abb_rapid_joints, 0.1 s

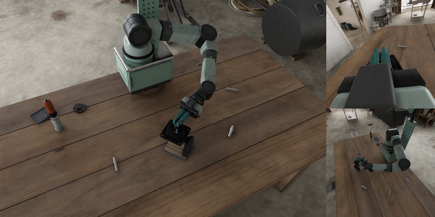R joints -83 103 -71 114 12 31 102, 447 -37 191, 41 -91 -10, -91 -41 0, 9. Camera 1028 -410 1113, -57 29 -77, 44 90 2
MoveAbsJ [-83.2,102.6,-71.2,114.2,12.0,30.8,102.2], vmax, fine, tool0;
g_MoveTo 9.3;

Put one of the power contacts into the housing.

MoveAbsJ [-83.3,103.1,-70.7,113.8,12.3,31.1,102.7], vmax, fine, tool0;
g_MoveTo 0.2;
